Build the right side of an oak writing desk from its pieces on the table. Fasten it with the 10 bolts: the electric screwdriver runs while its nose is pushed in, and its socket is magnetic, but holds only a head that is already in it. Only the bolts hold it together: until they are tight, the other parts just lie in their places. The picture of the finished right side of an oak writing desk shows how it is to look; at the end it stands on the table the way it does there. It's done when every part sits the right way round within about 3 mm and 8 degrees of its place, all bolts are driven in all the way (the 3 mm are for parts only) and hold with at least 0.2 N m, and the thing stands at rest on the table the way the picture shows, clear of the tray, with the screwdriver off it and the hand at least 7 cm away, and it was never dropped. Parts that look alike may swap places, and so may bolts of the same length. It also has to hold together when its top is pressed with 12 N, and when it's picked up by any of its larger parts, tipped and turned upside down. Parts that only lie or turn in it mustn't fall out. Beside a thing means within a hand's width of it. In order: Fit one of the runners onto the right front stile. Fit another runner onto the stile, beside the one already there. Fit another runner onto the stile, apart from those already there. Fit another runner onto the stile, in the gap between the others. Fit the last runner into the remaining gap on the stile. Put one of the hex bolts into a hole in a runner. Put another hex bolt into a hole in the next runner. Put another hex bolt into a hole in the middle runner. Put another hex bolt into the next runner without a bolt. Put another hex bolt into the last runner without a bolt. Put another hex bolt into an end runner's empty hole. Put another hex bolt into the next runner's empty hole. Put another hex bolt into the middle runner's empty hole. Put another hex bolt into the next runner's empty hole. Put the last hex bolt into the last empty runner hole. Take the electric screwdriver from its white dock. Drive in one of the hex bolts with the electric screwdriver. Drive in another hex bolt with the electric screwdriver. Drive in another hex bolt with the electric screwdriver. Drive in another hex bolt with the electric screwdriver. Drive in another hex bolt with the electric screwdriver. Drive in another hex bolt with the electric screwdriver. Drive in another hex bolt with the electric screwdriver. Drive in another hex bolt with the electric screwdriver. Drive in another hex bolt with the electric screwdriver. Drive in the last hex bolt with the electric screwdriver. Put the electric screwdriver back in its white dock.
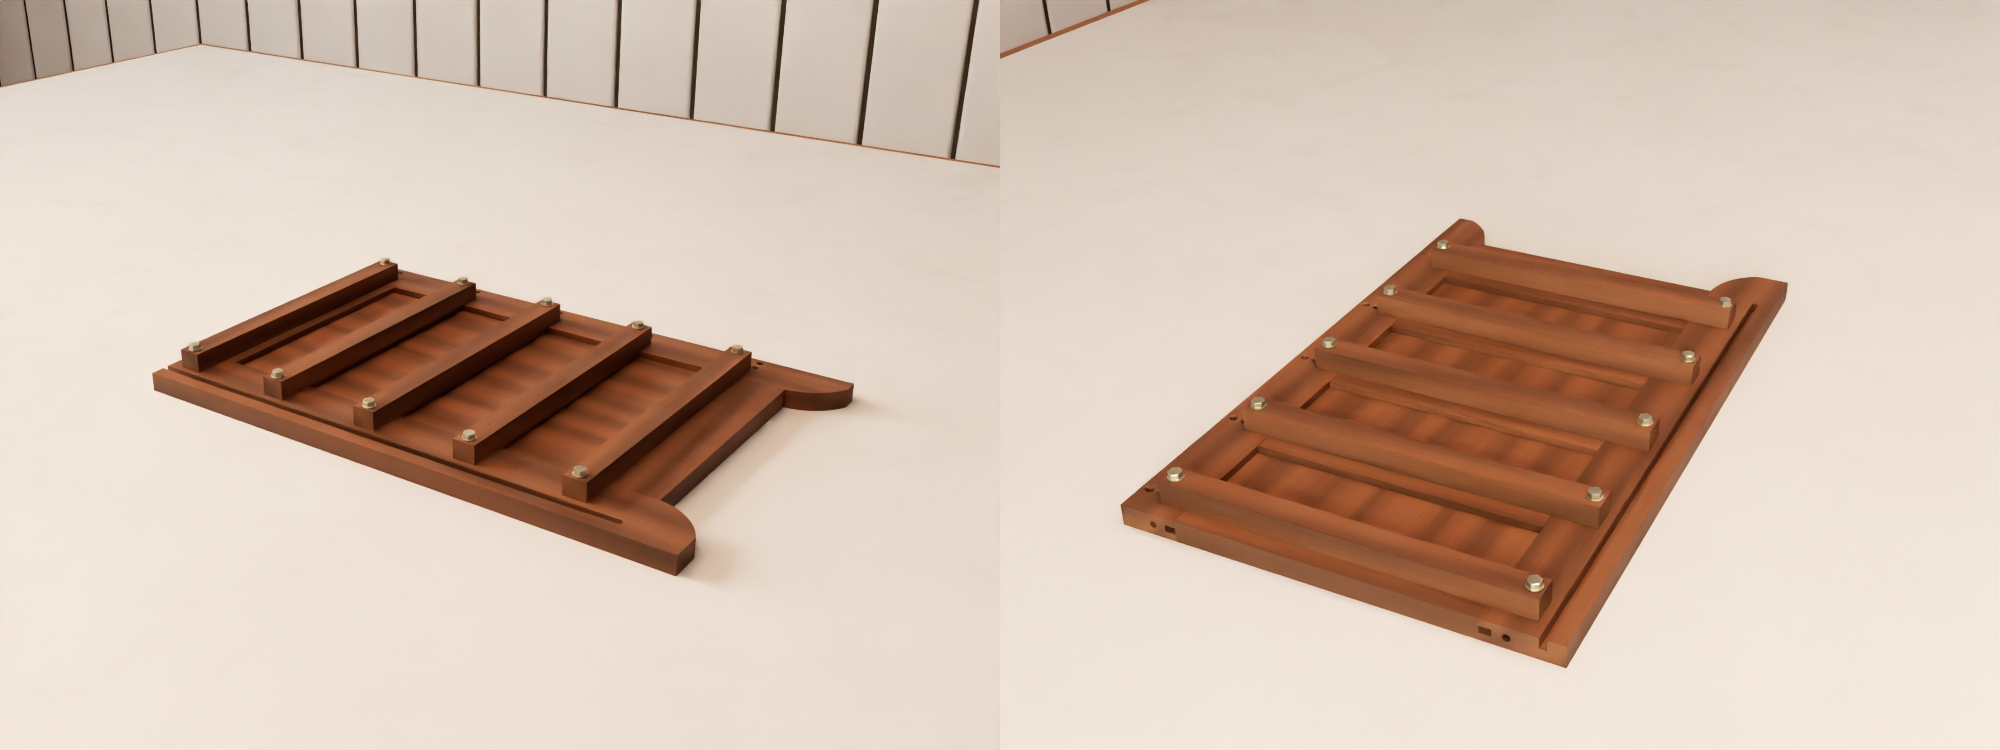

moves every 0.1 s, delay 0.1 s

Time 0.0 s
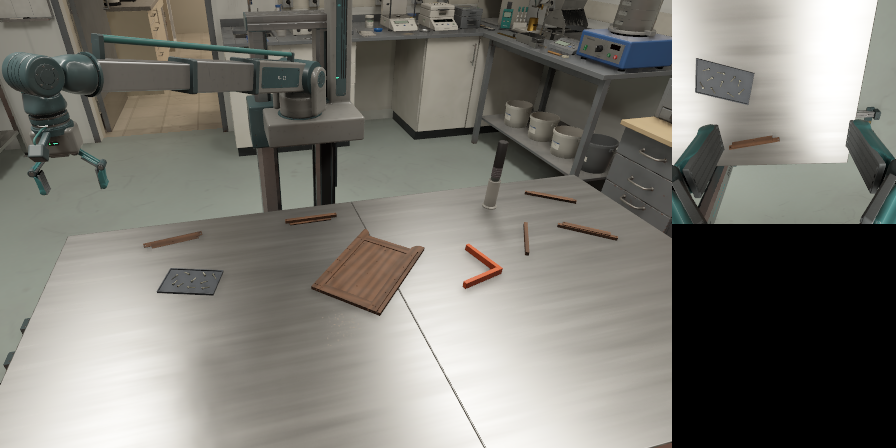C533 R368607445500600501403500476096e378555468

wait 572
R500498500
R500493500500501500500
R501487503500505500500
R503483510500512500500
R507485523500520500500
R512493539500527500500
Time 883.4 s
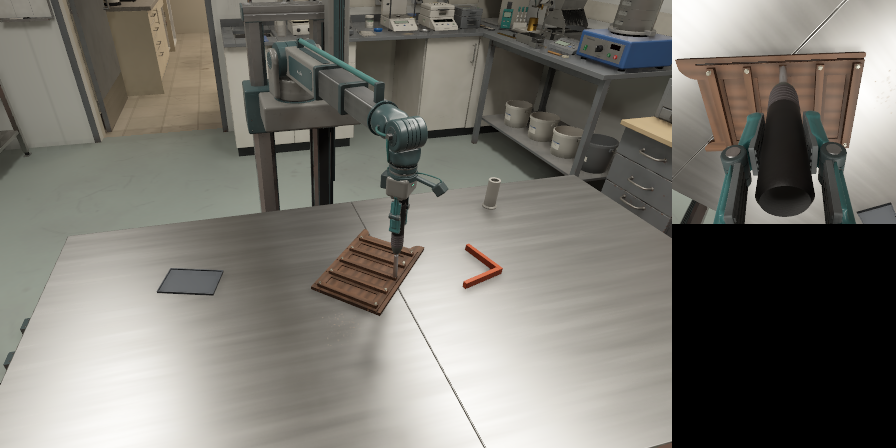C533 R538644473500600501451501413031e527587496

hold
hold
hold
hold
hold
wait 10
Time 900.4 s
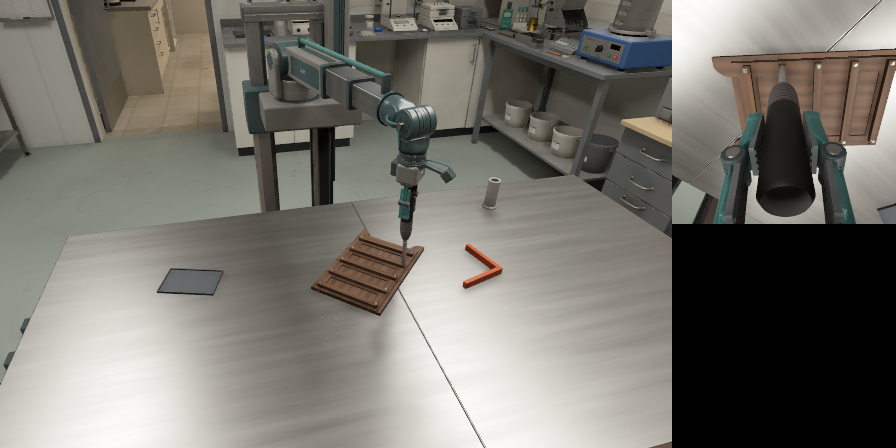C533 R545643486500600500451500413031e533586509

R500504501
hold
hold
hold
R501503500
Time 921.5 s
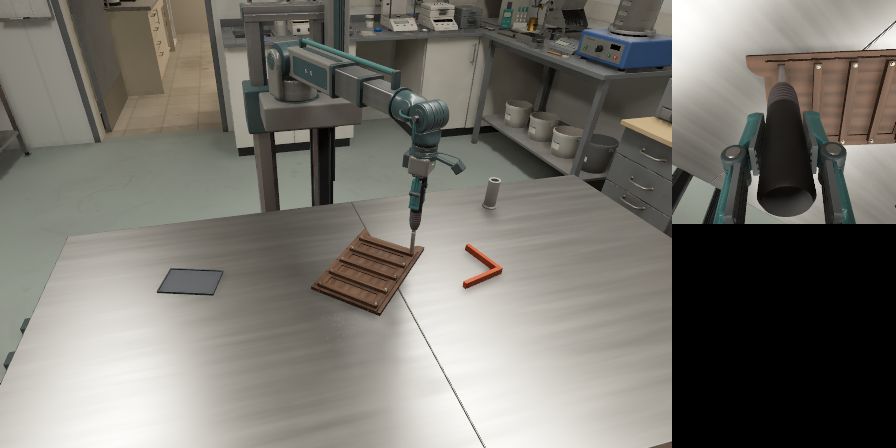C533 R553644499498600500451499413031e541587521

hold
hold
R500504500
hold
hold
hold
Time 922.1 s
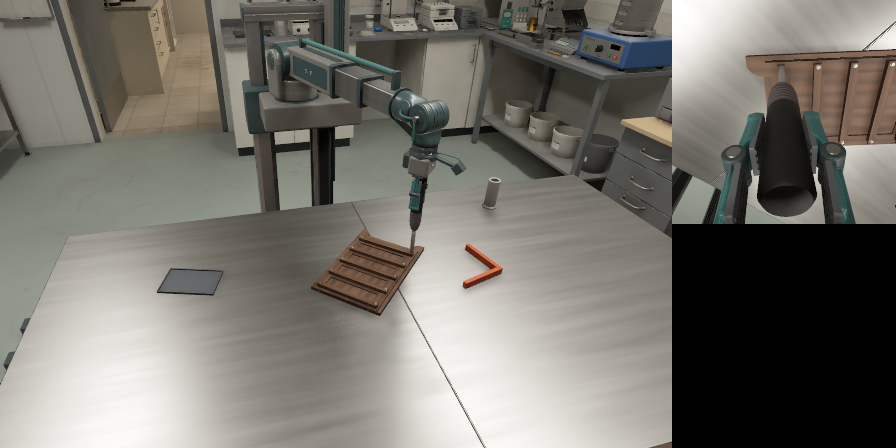C533 R553644499497600500451498413031e541587521

hold
hold
hold
hold
hold
R499504500
hold
hold
hold
R500504500
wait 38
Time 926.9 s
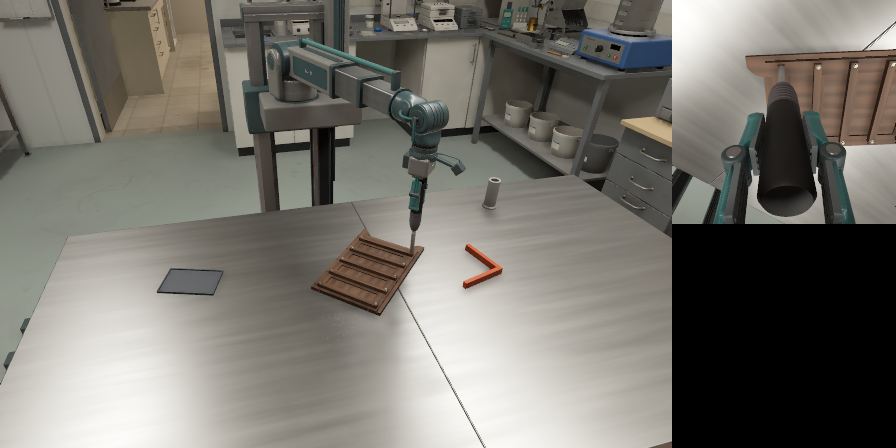C533 R553644499498600500451499413031e541587521

hold
hold
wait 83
R502501502499500502500
R505498505497500503500
R510498510494500507500
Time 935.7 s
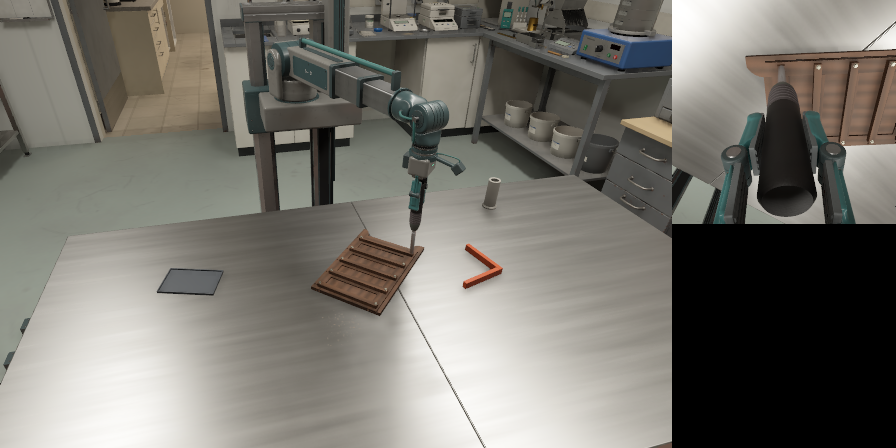C533 R554644499497600499451498413031e542587522

R515500515491500510500
R520503520488500514500
R524506523486500516500
R525508524485500516500
R524510523485500516500
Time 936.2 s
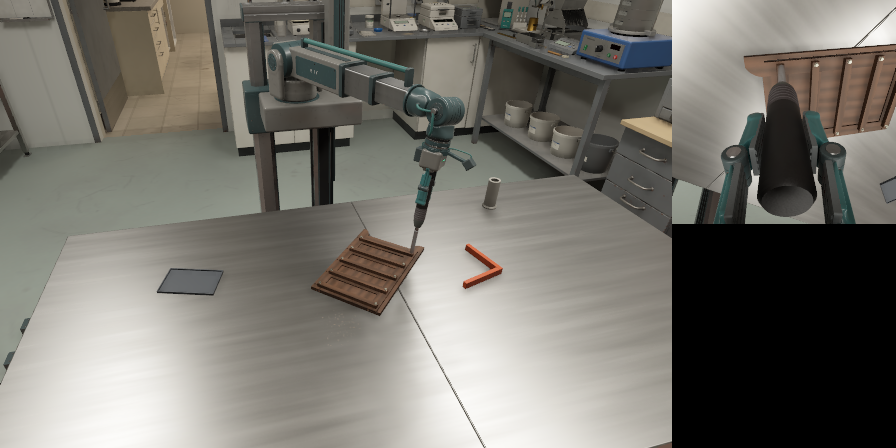C533 R560644506481597484453477415031e557589537

R522510521487500515500
R519510517489500513500
R513506512492501508500
R507501507496501504500
R503494503
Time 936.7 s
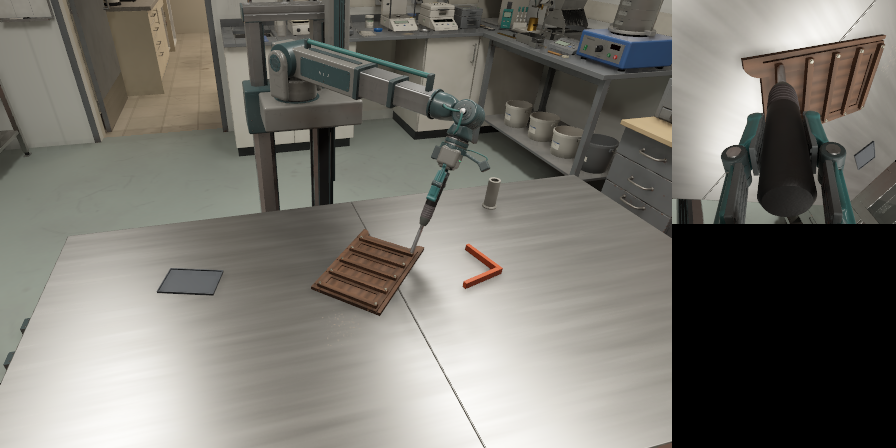C533 R568648513464587468460454421031e570596549

R502486502501500499500
R505475504503500497500
R509466507505500495500
R515459513507500493500
R521457519508500492500
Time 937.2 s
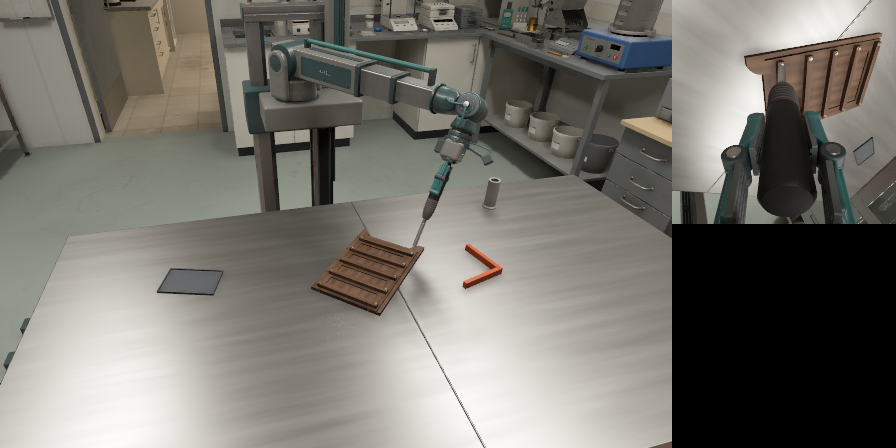C533 R570640515466590471458458420031e570587549

R525460524508499491500
R528464527508500491500
R529469530508500492500
R531473532508500492500
R533477532507500492500
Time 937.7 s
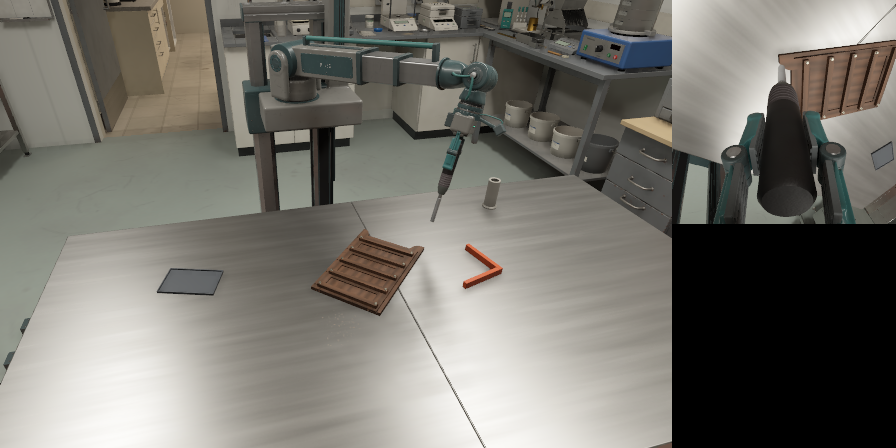C533 R580625524477596481454473416031e574572553

R534481531507500493500
R536483531507500493500
R537485533507500493500
R536487534506500493500
R536488536506500494500
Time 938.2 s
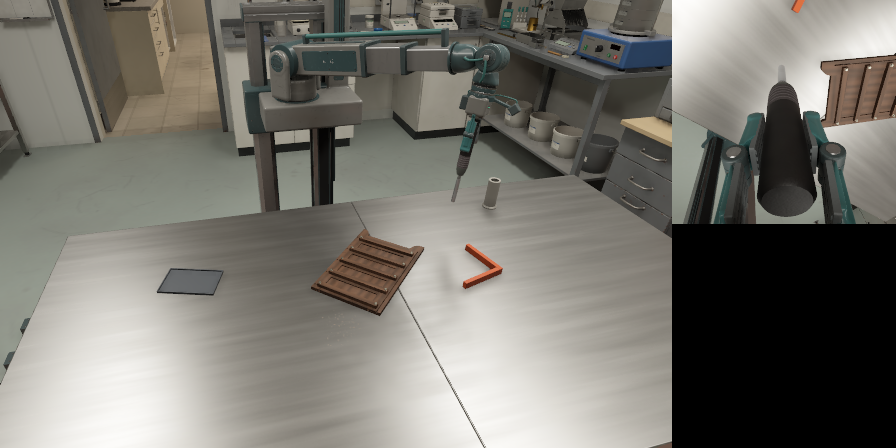C533 R594618537487599491452485414031e582565559

R537490536505500494500
R539491538505500495500
R540493539504500495500
R541494542504500496500
R543497542504500496500
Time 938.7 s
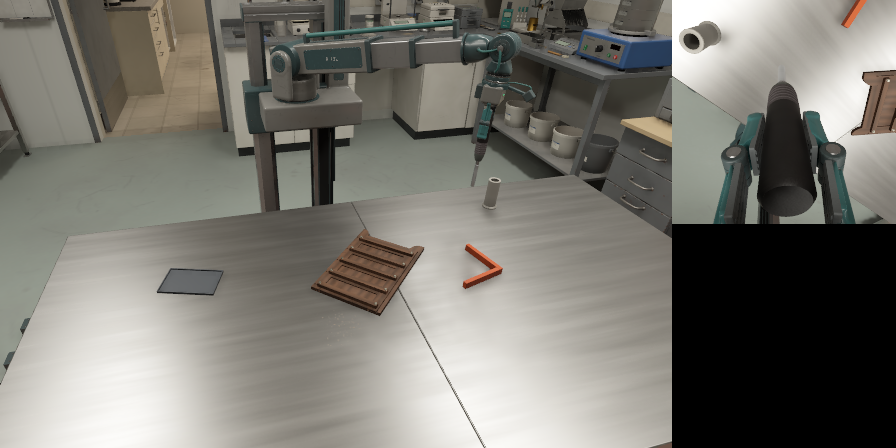C533 R609615552494600497451494413031e592562568

R544499543
R546503543
R544507542
R535515534
R524524523
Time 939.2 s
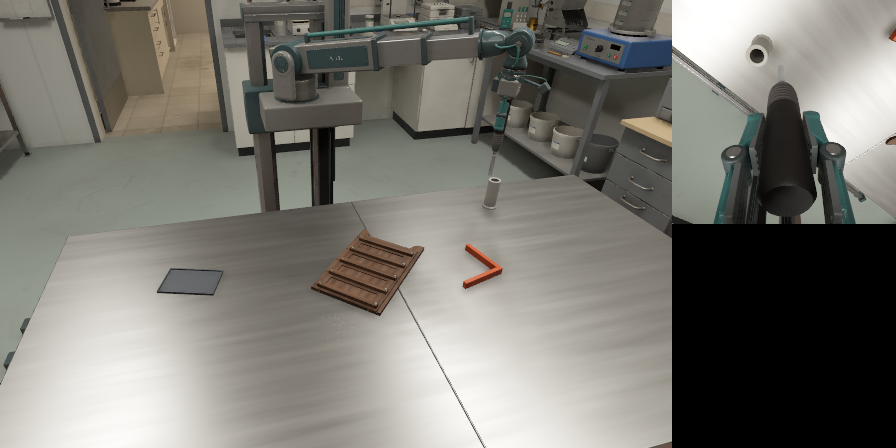C533 R627616568497600500451498413031e607563581

R513538512
R506549505
R502556502
R501555501
R500547500
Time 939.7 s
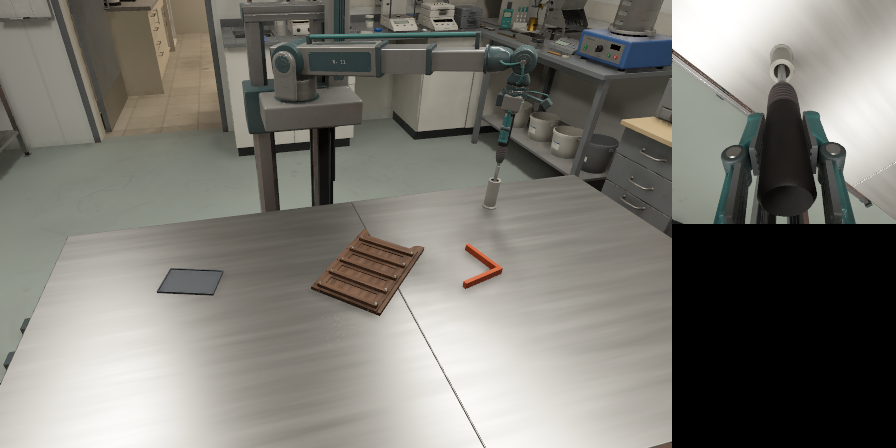C533 R631633573497600500451499413031e610579583

R500538500
R499527500
R499518500
R499510500
hold
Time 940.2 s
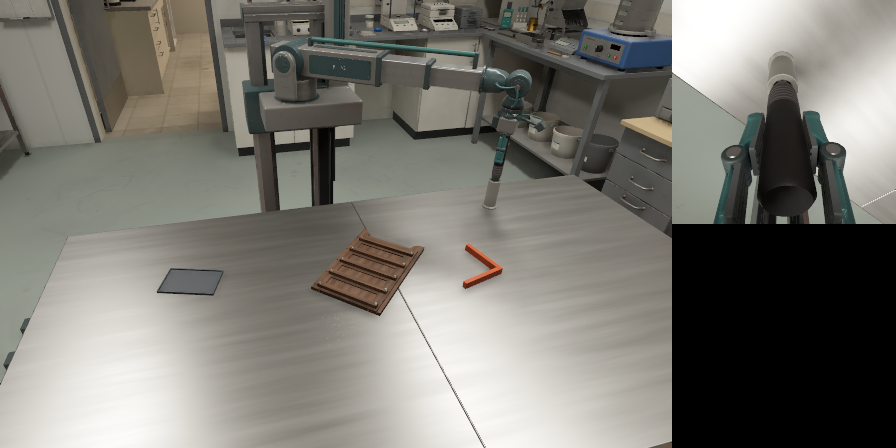C533 R631647573497600500451499413031e609589583

hold
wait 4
R500501499500500500523
hold
hold
hold
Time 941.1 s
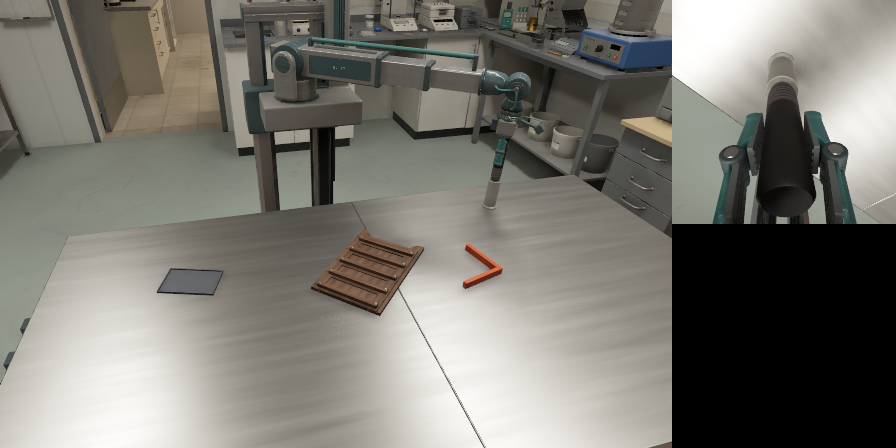C533 R631647573497600500451499413047e609590583

hold
hold
hold
R500496500
R500491500
R500482500
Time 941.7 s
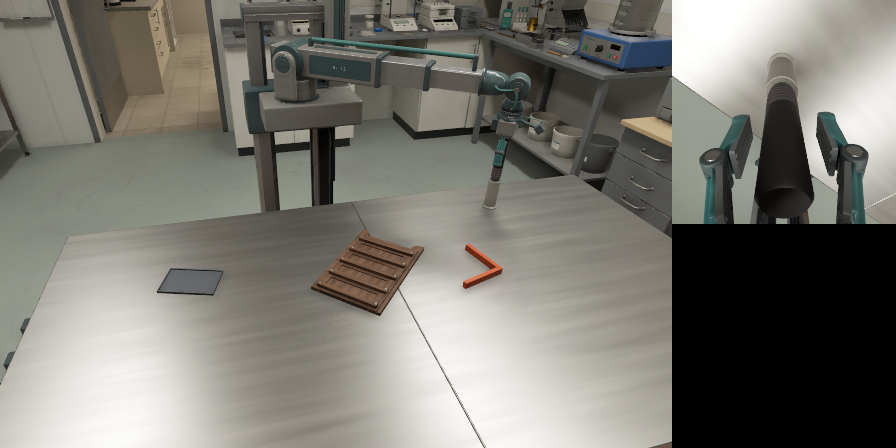C533 R631646573497600500451499413054e609589583

R500474500
R500464500
R499457499
R500455499
R500459499
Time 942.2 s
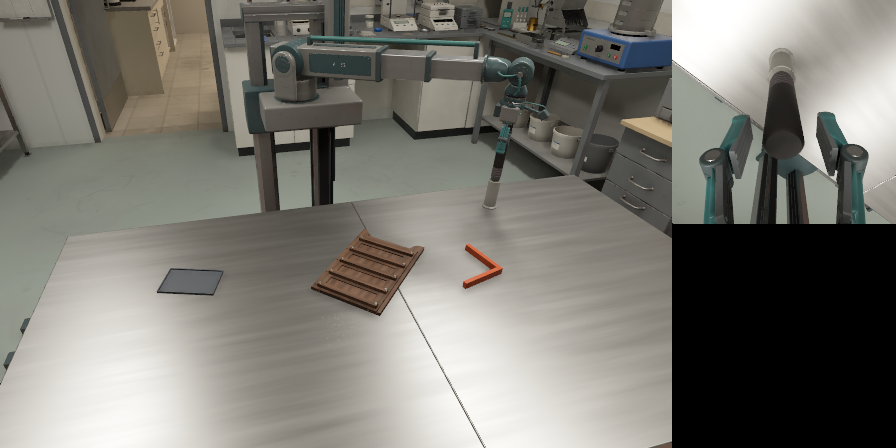C533 R631633572497600500451499413054e609577583

R501469499
R501478499
R500488500
R500494500
hold
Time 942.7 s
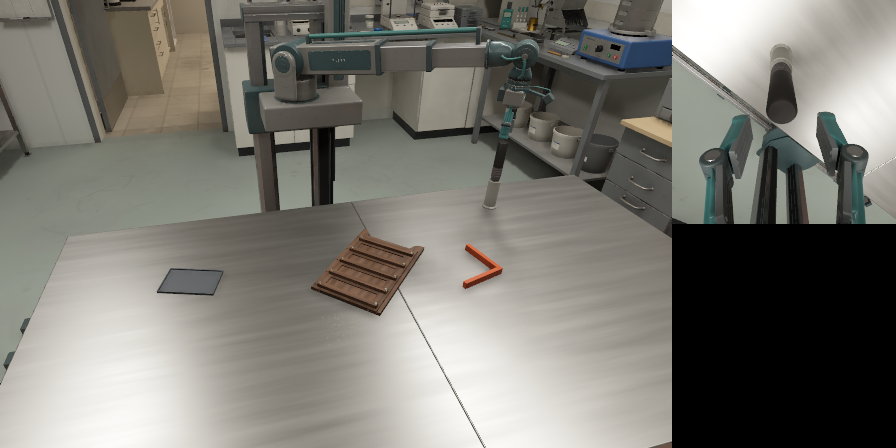C533 R631624572497600500451499413054e610570583

R500499500
hold
hold
hold
hold
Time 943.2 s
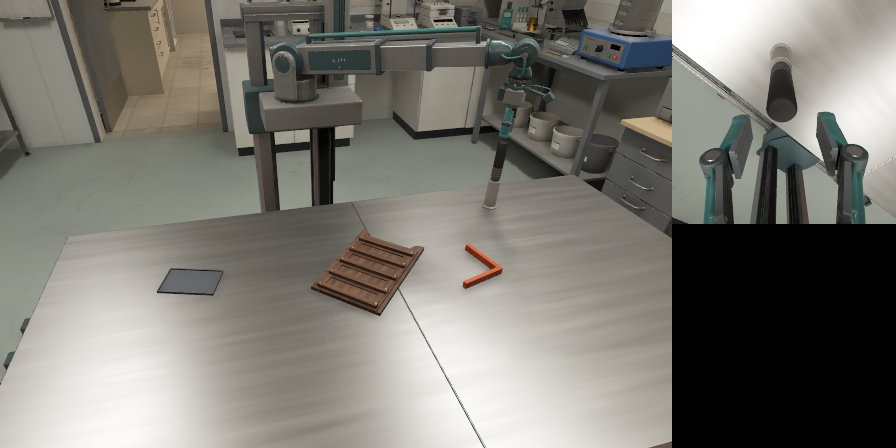C533 R631624572497600500451499413054e610569583

hold
hold
hold
hold
hold
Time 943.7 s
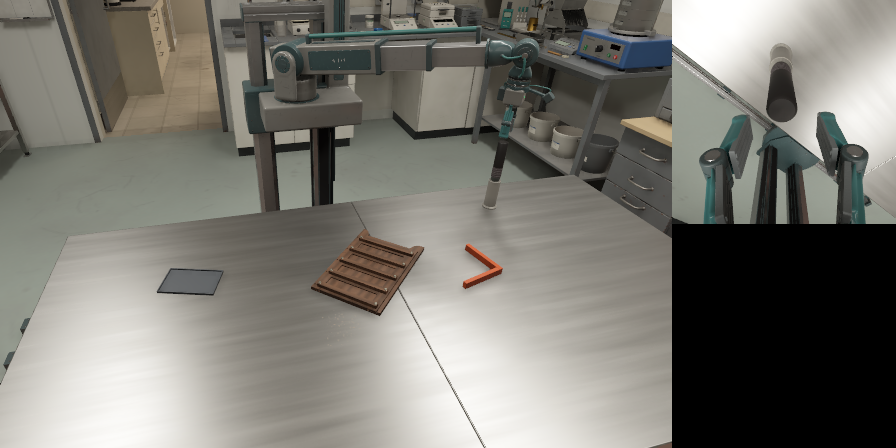C533 R631624572497600500451499413054e610569583

done
